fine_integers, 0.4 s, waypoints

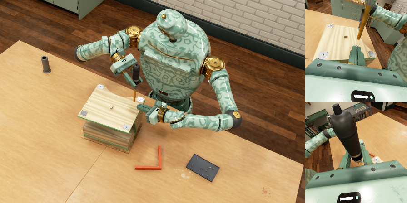R 523 -7 404, 26 85 -46, 95 -30 0, 31. L 527 22 254, -12 -95 -28, -99 12 1, 2. Camera 1436 442 1442, -61 -24 -75, -45 89 8
52331,-687,40428,-18164,-13368,-11094,3139,52656,2168,25439,13139,-14803,9729,174

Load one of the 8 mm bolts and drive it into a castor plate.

52308,-704,40502,-18153,-13362,-11104,2189,52523,-62,25351,13094,-14839,9807,0
